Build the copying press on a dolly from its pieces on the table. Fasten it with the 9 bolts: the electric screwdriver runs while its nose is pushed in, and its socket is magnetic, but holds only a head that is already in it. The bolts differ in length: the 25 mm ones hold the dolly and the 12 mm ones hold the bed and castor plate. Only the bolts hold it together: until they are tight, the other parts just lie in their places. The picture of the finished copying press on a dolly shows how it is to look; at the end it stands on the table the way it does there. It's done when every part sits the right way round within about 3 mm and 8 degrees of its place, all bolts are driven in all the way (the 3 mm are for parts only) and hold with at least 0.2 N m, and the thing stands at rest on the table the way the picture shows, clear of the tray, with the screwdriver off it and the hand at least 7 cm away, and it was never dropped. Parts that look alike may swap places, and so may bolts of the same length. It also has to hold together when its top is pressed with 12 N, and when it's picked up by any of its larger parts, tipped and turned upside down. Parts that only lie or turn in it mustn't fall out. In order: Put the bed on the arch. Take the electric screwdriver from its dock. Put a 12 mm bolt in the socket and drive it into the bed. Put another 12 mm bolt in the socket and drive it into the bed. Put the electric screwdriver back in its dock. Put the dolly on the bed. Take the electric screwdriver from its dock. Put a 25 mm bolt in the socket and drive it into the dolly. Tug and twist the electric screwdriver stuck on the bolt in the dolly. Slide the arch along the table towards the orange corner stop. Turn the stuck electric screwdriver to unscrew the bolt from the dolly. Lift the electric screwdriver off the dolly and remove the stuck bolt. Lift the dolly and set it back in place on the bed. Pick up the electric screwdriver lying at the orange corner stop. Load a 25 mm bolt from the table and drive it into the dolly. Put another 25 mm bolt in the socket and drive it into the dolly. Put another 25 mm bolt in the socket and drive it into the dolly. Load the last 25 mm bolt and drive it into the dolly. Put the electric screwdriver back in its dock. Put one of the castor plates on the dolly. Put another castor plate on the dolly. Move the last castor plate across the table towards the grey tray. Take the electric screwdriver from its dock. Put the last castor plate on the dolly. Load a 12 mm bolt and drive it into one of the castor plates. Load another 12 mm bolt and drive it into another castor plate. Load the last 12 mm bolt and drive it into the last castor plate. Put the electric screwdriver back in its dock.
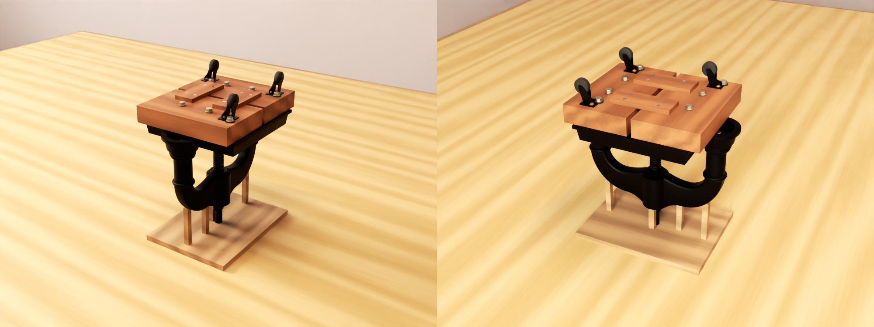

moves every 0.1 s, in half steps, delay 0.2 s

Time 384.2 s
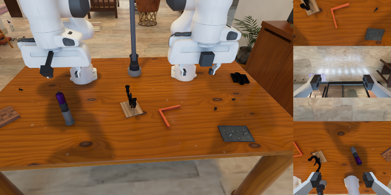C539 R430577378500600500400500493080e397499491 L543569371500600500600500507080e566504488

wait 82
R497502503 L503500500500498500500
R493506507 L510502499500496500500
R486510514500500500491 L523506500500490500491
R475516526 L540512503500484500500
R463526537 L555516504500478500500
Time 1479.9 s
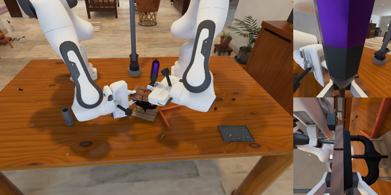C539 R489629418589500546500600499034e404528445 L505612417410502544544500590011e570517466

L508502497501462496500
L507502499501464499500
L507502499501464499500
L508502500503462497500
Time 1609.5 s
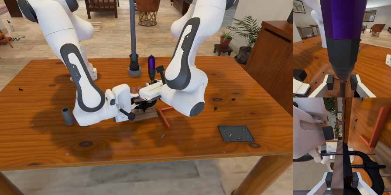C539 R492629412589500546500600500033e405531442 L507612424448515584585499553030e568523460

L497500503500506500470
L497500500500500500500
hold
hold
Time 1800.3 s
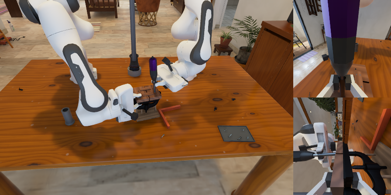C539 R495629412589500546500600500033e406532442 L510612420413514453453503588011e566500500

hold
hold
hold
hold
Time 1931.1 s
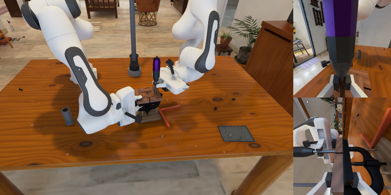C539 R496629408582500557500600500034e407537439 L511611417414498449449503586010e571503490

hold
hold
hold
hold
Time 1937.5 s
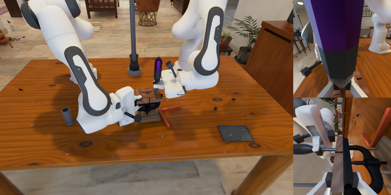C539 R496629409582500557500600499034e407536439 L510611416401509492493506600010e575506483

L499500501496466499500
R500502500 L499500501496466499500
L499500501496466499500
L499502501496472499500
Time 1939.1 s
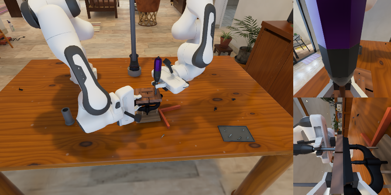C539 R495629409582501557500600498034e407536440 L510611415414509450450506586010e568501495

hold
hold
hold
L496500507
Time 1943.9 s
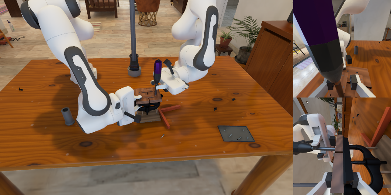C539 R495629409582500557500600500033e407536439 L510611415408506461461509592030e570502492

L503500506501560499500
L503498506501560499500
L503500506501560499500e529536445
L503500506500560497500
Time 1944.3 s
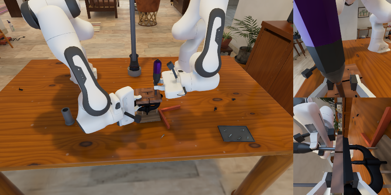C539 R495629409582500557500600500033e407536439 L510611416401508509509508599030e577508479

L504500504500560497500
L503500503501560499500
L504502501501560499500
L504502504499560499500
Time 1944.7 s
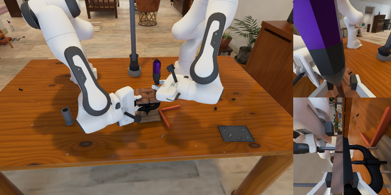C539 R495629409582500557500600500033e407536439 L511611417414509551552507585030e581517467

L504502504499558499500
L503500503500548500500
L501500501500536500500
L500500500500520500500
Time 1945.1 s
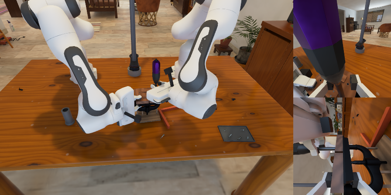C539 R495629409582500557500600500033e407536439 L512611418439511579579507560030e579525458

L499500501500508500470
hold
hold
hold
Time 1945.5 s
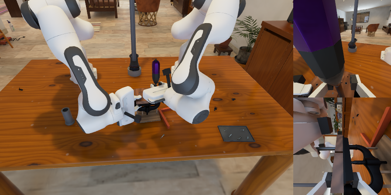C539 R495629409582500557500600500033e407536439 L513611418450511586587506550030e577530454

hold
L501500499
hold
L499500499499492504500
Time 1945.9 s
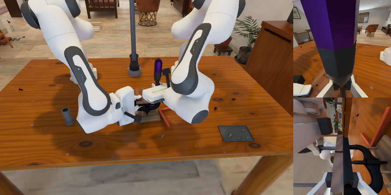C539 R495629409582500557500600500034e407536439 L512611418450511586587505549011e577530454

L499500499497482506500
L499500499497472506500
L499500499496466504500
L497500497496460504500
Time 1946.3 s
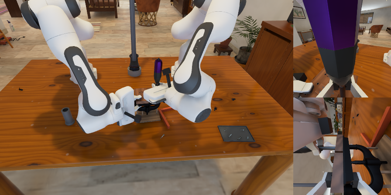C539 R495629409582500557500600500034e407536439 L512611418442510580581504558011e578527457

L499500499496462504500
L499500496496460504500
L500500497497460503500
L500500497497460503500
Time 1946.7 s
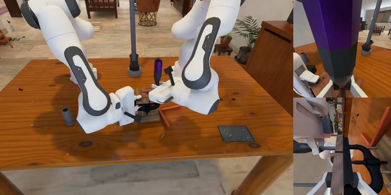C539 R495629409582500557500600500034e407536439 L511611418424511564564505576011e580522462

L500500497496462501500
L501500496496462501500
L501500496494462503500
L500500497496460501500
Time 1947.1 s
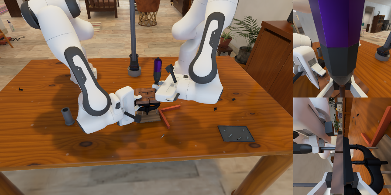C539 R495629409582500557500600500033e407536439 L511611417409511539540504592011e580515470

L500500497496460501500
L500500497496462501500
L500500497496464501500
L499500499496460501500
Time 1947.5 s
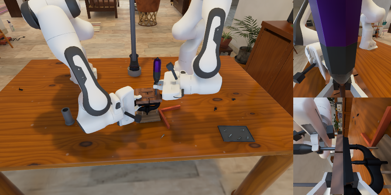C539 R495629409582500557500600500034e407536439 L510611416401511508509505599011e577508480

L499500499496460501500
L499500499496462501500
L499500499497462500500
L499500499497462500500
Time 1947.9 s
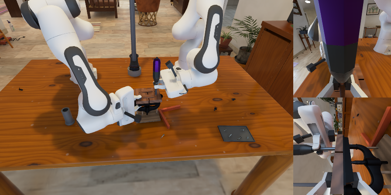C539 R495629409582500557500600499034e407536439 L511611415402511483483505598011e574505486

L500500500496464499500
L497500500496470499500
L499500501496478499500
L499500504496490499500
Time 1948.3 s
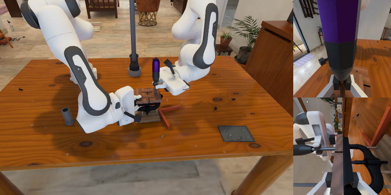C539 R495629409582500557500600499034e407536439 L511611414412511454454505589011e568501495

hold
hold
L497500503499502499500
hold
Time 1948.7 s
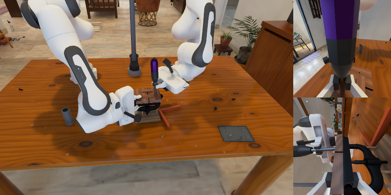C539 R495629409582501557500600499034e407536439 L511611414414511449450505586011e567501496

hold
L496500501497500500500
hold
hold
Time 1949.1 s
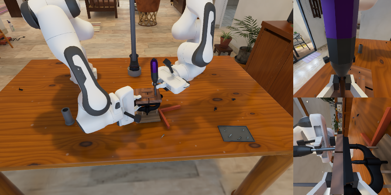C539 R495629409582500557500600499033e407536439 L511611414415512449450505586011e567501496

L494498503
hold
hold
hold
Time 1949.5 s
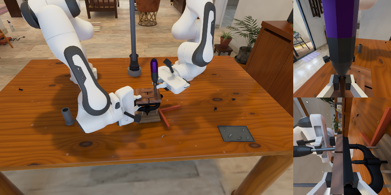C539 R495629409582501557500600499034e407536439 L511611415415512449449505586011e567501497

hold
hold
hold
hold
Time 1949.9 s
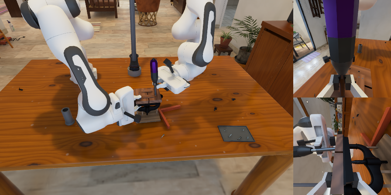C539 R495629409582501557500600499033e407536439 L511611415414512450450505586011e567501497

hold
hold
hold
hold
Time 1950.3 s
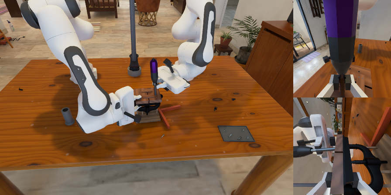C539 R495629409582500557500600499034e407536439 L511611415415512449449505586011e567501497

hold
hold
hold
hold
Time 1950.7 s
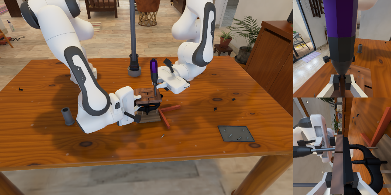C539 R495629409582500557500600500034e407536439 L512611415415512449449505586011e567501497

hold
hold
hold
hold
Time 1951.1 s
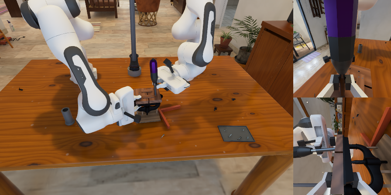C539 R495629409582500557500600500033e407536439 L511611415414512450450505586011e567501497

hold
hold
hold
hold
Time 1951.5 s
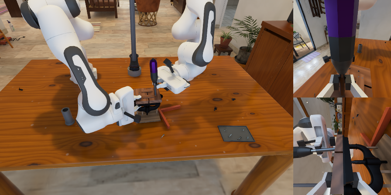C539 R495629409582501557500600500034e407536439 L512611415415512450450505586011e567501497

L493498501
hold
hold
hold
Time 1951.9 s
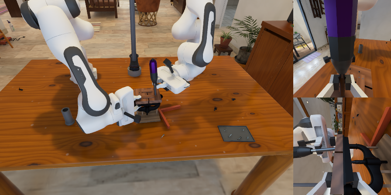C539 R495629409582500557500600500034e407536439 L511611415415511449449505586011e567501497

hold
hold
hold
L493498501496502501519
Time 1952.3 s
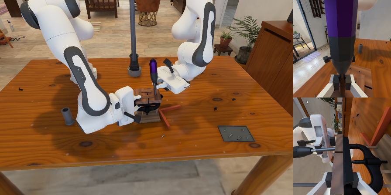C539 R495629409582500557500600500034e406536439 L511611415415512449449505586011e567501497

hold
hold
hold
L497500500499502499500
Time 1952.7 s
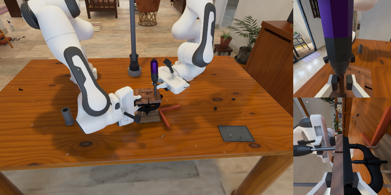C539 R495629409582500557500600500034e406536439 L511611415415511449449506586030e567501496

L500500497499508499500
L501498496501518499500
L503500497504532499500
L499500501504548499500
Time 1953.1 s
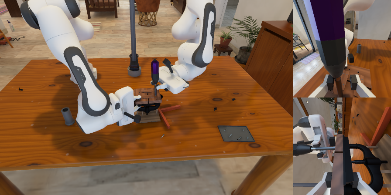C539 R495629409582500557500600500034e406536439 L511611415412511453453507588030e568501496

L499500501504554499500
L499502501504556499500
L497502503504556499500
L499500504504556499500
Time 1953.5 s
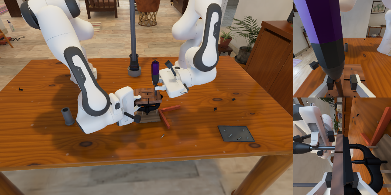C539 R495629409582500557500600500034e407536439 L510611415401513491491503600030e574505485

L499498504504558499500
L500500503507556499500
L501502501507556499500
L500500503506556500500
